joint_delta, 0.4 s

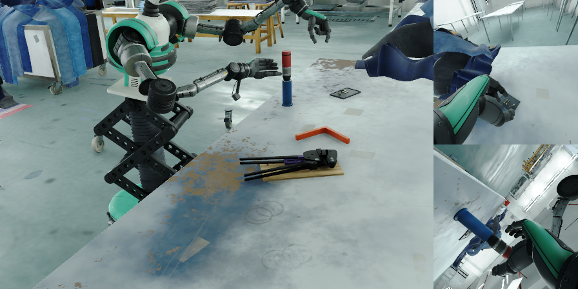R joints 66 45 -72 113 24 -15 -54, 583 22 151, 96 28 -9, -29 94 -17, 85, tips 15 -3 124, 21 97 125, 4 97 125, -12 98 122, -28 98 106. L joints 81 20 -30 66 37 -79 46, 748 161 246, 14 -41 -90, -95 -30 -1, 19, tips 15 -23 124, 15 -71 126, 6 -43 74, -10 -40 66, -22 -39 60. Torso joints 178. Base. Camera 878 -1787 720, -27 86 -43, 96 26 -9

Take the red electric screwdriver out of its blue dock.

R516479489471508505496499t500500500i500500500m500500500r500500500l500501500 L500500500499500501499500t500500500i500501499m500500500r500500499l500500500 B500500500
